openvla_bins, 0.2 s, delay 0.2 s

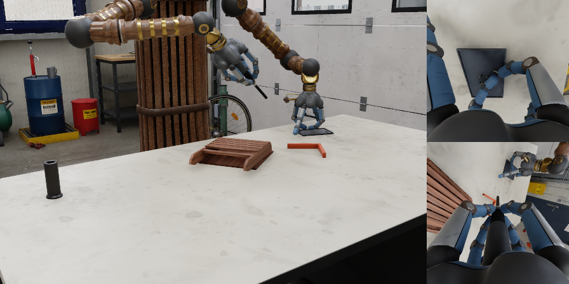R 133 -243 1679, 60 57 56, 80 -41 -44, 23, tips 0 -21 178, 21 -1 178, 0 21 179, -21 0 179. L 433 -58 2052, 1 96 26, -84 -13 52, 8, tips 0 14 163, 146 0 158, 0 -13 163, -146 0 158. Base. Camera 1266, -2 -96 -27

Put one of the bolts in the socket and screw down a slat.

127 128 128 128 128 128 10 128 128 128 128 128 128 128 128 128 128 128 128 128 129 128 128 128 128 10 128 128 128 128 128 128 128 128 128 128 128 128 128 128 128
